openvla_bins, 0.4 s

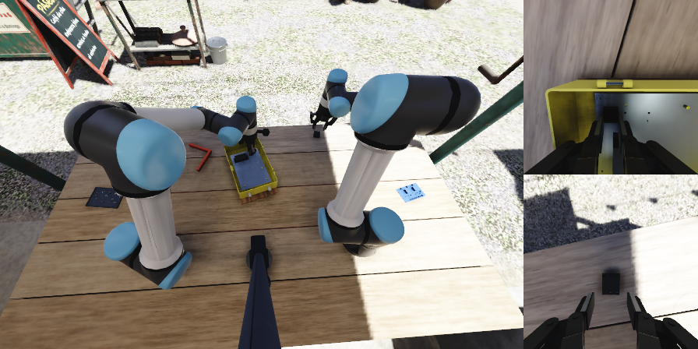R 306 -254 1033, 0 50 87, 99 13 -7, 46. L -57 -122 975, 0 49 87, 34 82 -47, 19. Camera 847, 0 -50 -87

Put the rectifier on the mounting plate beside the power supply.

128 141 151 127 129 131 136 129 128 128 128 128 128 103
